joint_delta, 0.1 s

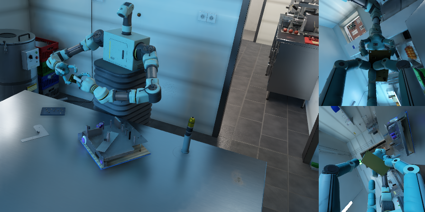R joints 39 49 -44 119 -70 31 1, 466 -51 280, 26 96 0, -84 23 -50, 68, tips 0 -42 147, 37 22 146, -36 21 147. L joints 66 45 -84 104 -8 44 57, 454 2 284, -6 -99 14, -2 -14 -99, 6, tips 0 12 132, 10 -6 132, -9 -4 130. Torso joints 339. Base. Camera 1609 1340 1025, -75 -48 -46, -58 81 11

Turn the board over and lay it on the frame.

R478514527501525519467499t500500500i500500500m500500500 L500500500500500500500494t500496497i496503497m505503495 B500500500
